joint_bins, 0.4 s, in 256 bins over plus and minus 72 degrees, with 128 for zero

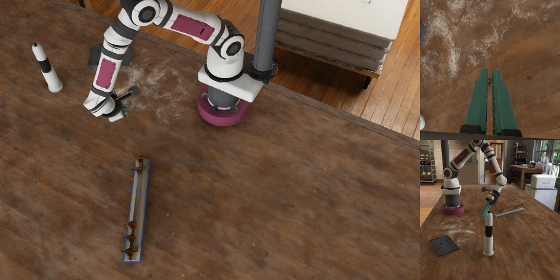R joints 31 42 111 -50 63 18, 202 -245 817, -51 -22 -83, 50 72 -49, 6. Camera 763 382 1848, -48 -27 -84, -49 87 -1

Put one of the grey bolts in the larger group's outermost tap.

94 139 115 111 149 99 21
